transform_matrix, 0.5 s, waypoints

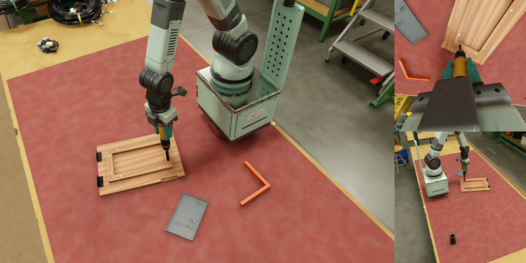R 326 46 948, 1 0 -100, 36 -93 0, 32. Camera 552 655 1690, -33 -57 -76, -86 51 -1
matrix: 0.933 0.361 0.007 0.326 0.361 -0.933 0.001 0.046 0.007 0.001 -1.000 0.948; gripper: 0.032

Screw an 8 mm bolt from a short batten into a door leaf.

matrix: 0.932 0.361 0.009 0.326 0.361 -0.933 0.001 0.046 0.008 0.002 -1.000 0.946; gripper: 0.000
